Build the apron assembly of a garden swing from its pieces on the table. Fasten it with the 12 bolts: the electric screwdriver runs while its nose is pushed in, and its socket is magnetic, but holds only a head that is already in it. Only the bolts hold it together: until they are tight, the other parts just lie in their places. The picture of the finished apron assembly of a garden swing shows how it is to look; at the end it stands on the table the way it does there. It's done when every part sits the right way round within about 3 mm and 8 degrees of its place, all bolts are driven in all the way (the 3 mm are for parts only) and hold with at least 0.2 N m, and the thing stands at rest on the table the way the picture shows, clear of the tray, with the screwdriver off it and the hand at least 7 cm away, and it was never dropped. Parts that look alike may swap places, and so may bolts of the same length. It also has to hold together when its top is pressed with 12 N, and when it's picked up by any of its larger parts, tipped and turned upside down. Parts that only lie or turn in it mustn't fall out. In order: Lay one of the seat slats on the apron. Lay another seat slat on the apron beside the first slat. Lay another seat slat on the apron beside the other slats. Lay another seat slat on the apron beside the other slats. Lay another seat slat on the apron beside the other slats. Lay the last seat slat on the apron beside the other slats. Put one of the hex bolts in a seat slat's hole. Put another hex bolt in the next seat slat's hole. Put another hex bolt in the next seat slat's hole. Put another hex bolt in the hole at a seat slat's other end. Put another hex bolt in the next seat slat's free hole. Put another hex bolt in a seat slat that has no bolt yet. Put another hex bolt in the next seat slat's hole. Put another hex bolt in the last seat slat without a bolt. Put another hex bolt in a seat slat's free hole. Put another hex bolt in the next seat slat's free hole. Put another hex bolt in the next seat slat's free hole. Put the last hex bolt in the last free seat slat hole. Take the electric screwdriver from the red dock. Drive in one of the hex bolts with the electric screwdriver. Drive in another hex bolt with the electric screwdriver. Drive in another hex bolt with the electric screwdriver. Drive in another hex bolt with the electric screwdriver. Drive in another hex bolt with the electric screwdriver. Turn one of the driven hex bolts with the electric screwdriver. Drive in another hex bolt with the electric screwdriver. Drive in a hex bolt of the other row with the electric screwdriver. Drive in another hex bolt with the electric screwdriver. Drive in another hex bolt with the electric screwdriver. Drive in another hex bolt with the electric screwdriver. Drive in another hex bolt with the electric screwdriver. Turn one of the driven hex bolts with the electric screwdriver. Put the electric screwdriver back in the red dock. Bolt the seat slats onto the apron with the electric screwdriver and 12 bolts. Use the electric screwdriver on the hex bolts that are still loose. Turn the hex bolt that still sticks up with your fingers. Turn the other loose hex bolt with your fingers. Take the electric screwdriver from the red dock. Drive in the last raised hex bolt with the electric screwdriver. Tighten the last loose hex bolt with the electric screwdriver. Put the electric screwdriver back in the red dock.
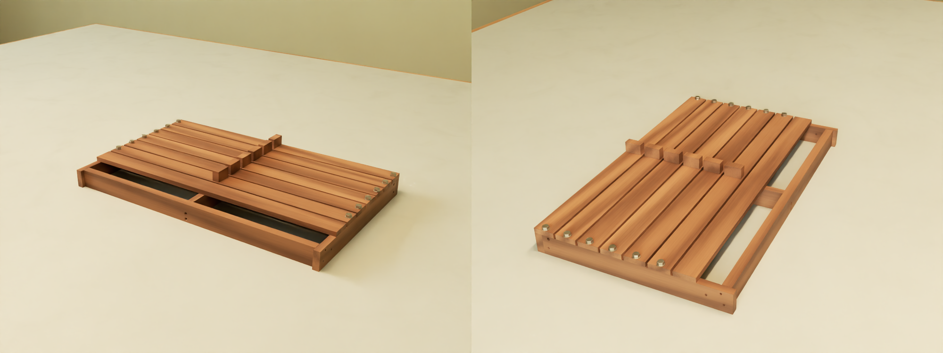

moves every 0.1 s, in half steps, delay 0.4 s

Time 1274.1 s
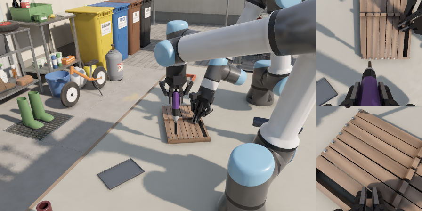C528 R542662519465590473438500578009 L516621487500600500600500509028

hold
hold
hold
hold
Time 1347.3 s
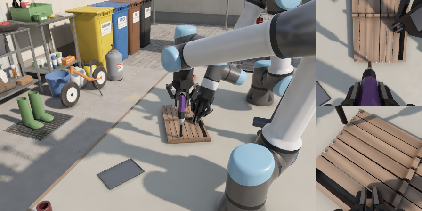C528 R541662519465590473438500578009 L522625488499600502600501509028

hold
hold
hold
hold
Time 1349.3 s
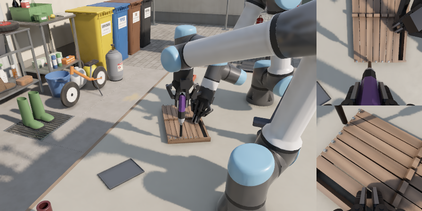C528 R541662519465590473438500578009 L522625488499600502600501509028

hold
hold
hold
hold
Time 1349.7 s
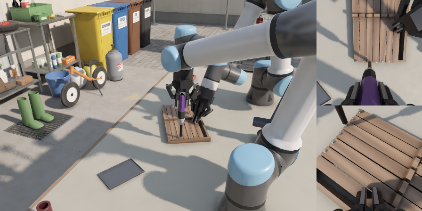C528 R541662519465590473438500578009 L522625488499600502600501509028

hold
hold
hold
hold
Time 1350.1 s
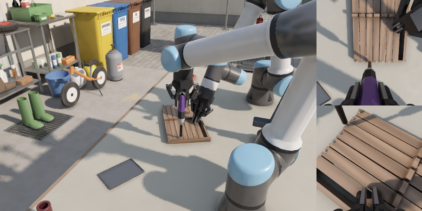C528 R541662519465590473438500578009 L522625488499600502600501509028

hold
L500502500
L500506500
L502508499
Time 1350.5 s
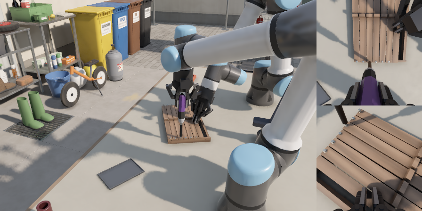C528 R541662519465590473438500578009 L522625488499600502600501509028

L502510499
L500508500
L499506498
hold
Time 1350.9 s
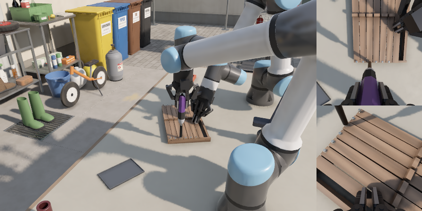C528 R541662519465590473438500578009 L523627488499600502600501509028

L500502500
hold
hold
hold
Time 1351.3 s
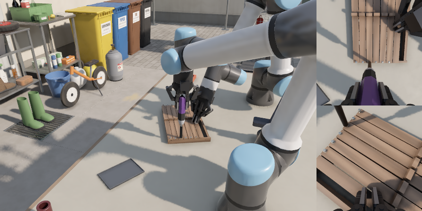C528 R541662519465590473438500578009 L522627488499600502600501509028

hold
hold
hold
L501502497500500500500
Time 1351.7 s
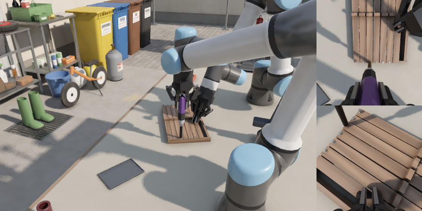C528 R541662519465590473438500578009 L522627488498600502600501509028

hold
hold
hold
hold
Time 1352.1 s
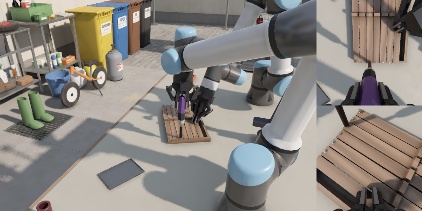C528 R541662519465590473438500578009 L522627488498600502600502509028

hold
hold
hold
hold
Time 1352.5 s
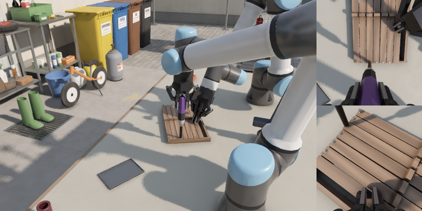C528 R541662519465590473438500578009 L522627488498600503600502509028

hold
hold
hold
hold
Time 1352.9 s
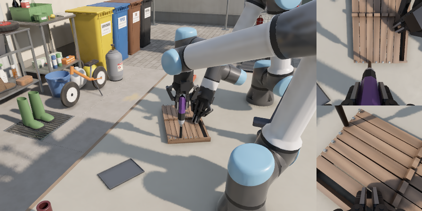C528 R541662519465590473438500578009 L522627488498600503600502509028

L500506500
L500510500
L500510500
L500508500
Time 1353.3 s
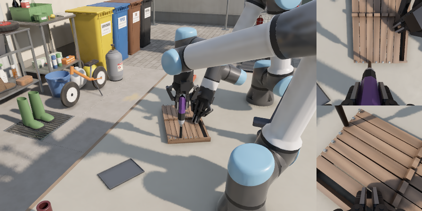C528 R541662519465590473438500578009 L522627488498600503600502509028

L500508500
L500510500
hold
L502508499
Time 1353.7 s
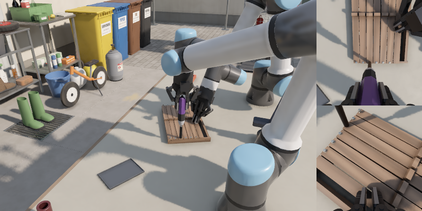C528 R541662519465590473438500578009 L522628488498600502600502509028

L502510499
L500510500
hold
L500512500
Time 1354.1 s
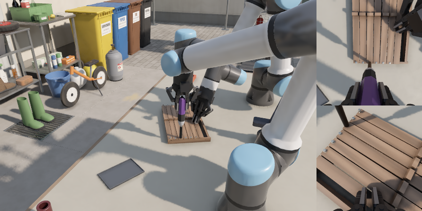C528 R541662519465590473438500578009 L522629488498600502600502510028

hold
hold
hold
hold
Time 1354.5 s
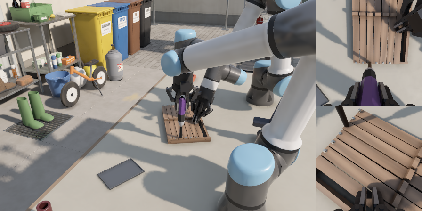C528 R541662519465590473438500578009 L522629488498600502600501510028

hold
hold
hold
hold
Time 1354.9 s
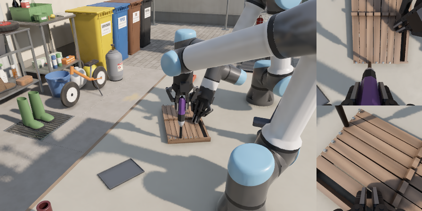C528 R541662519465590473438500578009 L522629488498600502600501509028

hold
hold
hold
hold
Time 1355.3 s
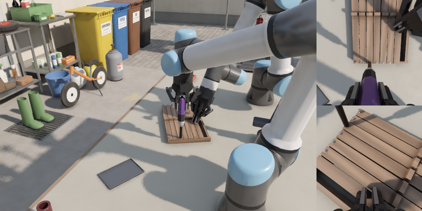C528 R541662519465590473438500578009 L522629488498600502600501509028

hold
hold
hold
hold
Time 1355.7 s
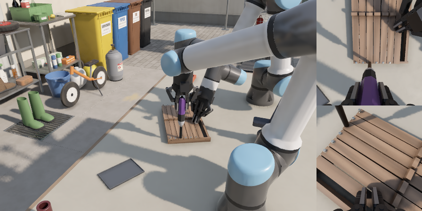C528 R541662519465590473438500578009 L522629488498600502600501509028

hold
hold
hold
hold
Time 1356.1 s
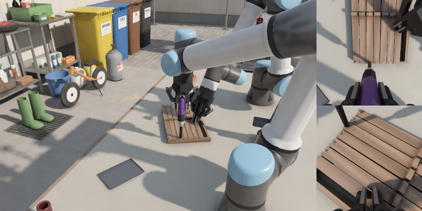C528 R541662519465590473438500578009 L522629488498600502600501509028

hold
hold
hold
hold
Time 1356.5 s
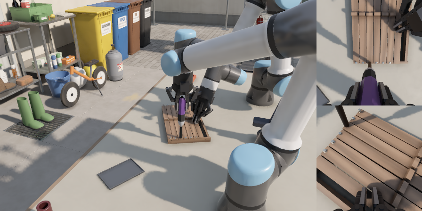C528 R541662519465590473438500578009 L522629488499600502600501509028

hold
hold
hold
hold
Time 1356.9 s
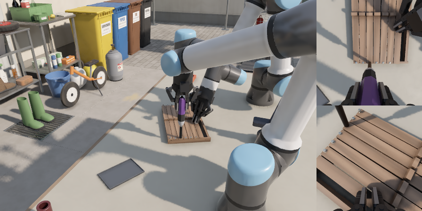C528 R541662519465590473438500578009 L522629488498600502600501509028

hold
hold
hold
hold
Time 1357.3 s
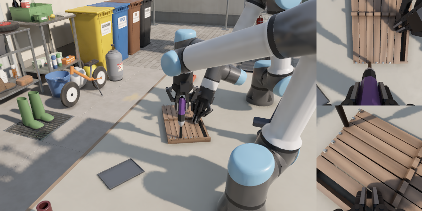C528 R541662519465590473438500578009 L522629488498600502600501509028

hold
hold
hold
hold
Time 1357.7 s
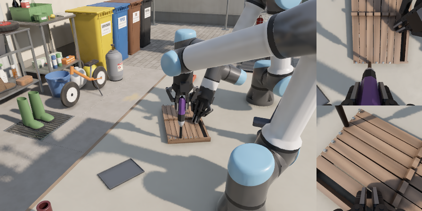C528 R541662519465590473438500578009 L522629488498600502600501509028

hold
hold
hold
hold
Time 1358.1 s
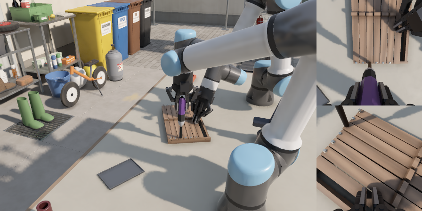C528 R541662519465590473438500578009 L522629488498600502600501509028

hold
hold
hold
hold
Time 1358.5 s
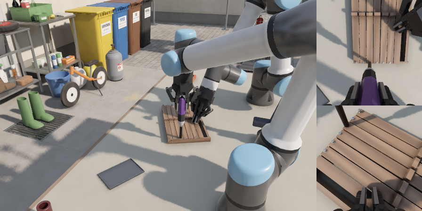C528 R541662519465590473438500578009 L522629488498600502600501509028

hold
hold
hold
hold
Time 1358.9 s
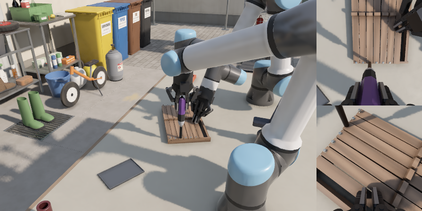C528 R541662519465590473438500578009 L522629488498600502600501509028

hold
hold
hold
hold
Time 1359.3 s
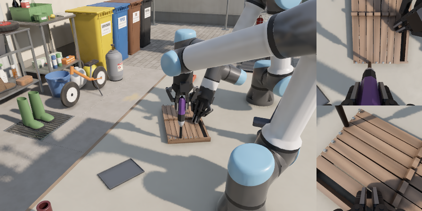C528 R541662519465590473438500578009 L522629488499600502600501509028

hold
hold
hold
hold
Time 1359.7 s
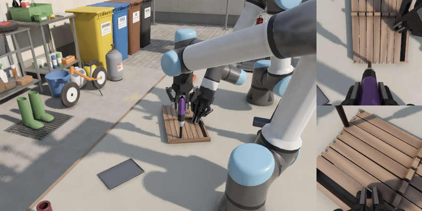C528 R541662519465590473438500578009 L522629488498600502600501509028

hold
hold
hold
hold
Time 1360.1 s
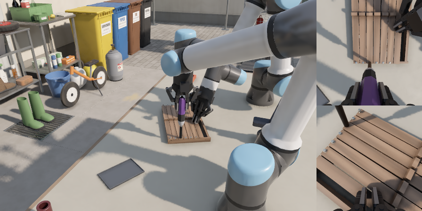C528 R541662519465590473438500578009 L522629488498600502600501509028

hold
hold
hold
hold
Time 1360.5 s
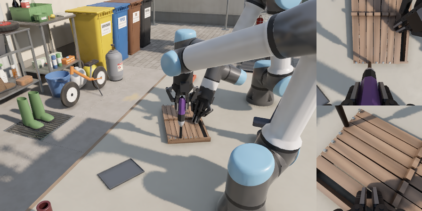C528 R541662519465590473438500578009 L522629488498600502600501509028

hold
hold
hold
hold
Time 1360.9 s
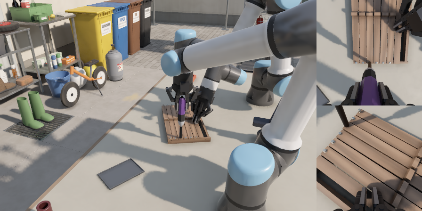C528 R541662519465590473438500578009 L522629488498600502600501509028

hold
hold
hold
hold
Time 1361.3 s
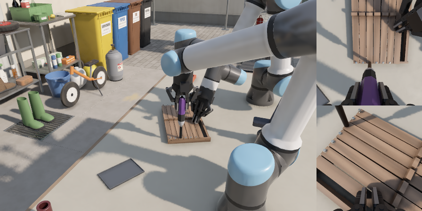C528 R541662519465590473438500578009 L522629488498600502600501509028

hold
hold
hold
L502510499
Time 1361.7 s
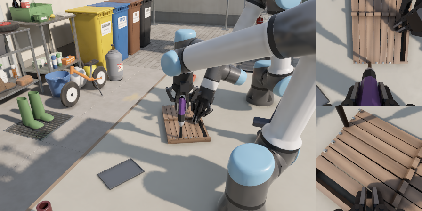C528 R541662519465590473438500578009 L522629488498600502600501509028

L502506499
L502504499
L500502500
hold
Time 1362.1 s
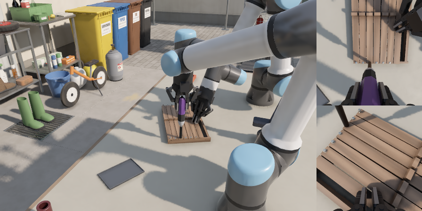C528 R541662519465590473438500578009 L522629488498600502600502509028

hold
L502504499
L502502499
hold
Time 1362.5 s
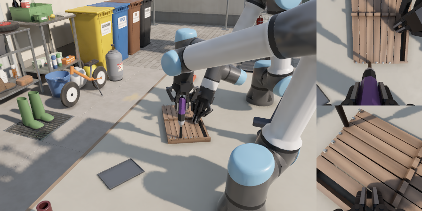C528 R541662519465590473438500578009 L522628488498600502600502509028

hold
L500502500500498500500
L500502500500490500500
L500502500500484500500
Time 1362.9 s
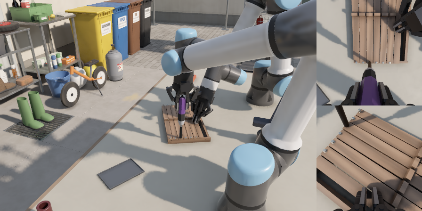C528 R541662519465590473438500578009 L522628488498600502600502509028

L500504500500480500500
L500502500500480500500
L500502500500480500500
L500502500500478500500
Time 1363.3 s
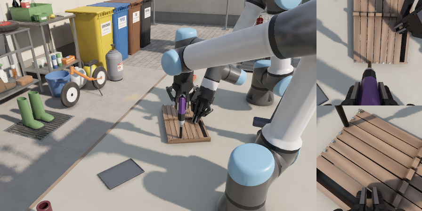C528 R541662519465590473438500578009 L522628488498600502599502515028

L500504500500478500500
L500502500500480500500
L500502500500480500500
L500502500500482500500
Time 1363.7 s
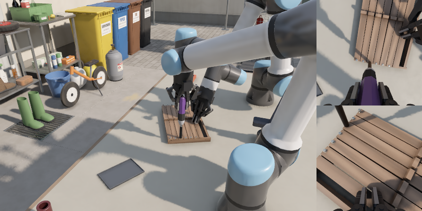C528 R541662519465590473438500578009 L522628488498600502595502530028

L500502500500490500500
hold
hold
hold
